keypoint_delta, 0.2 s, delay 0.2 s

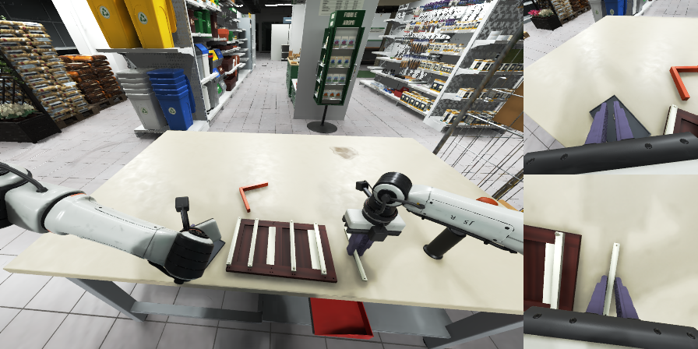R 290 521 285, 2 100 0, 100 -2 -7, 18. L -216 455 311, -38 67 63, 86 0 51, 14. Base. Head 4 38. Camera 534, 0 61 79, 100 0 0

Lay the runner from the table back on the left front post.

R500492500518501499482501501 L500500500500500500500500500 B500500500 E499500
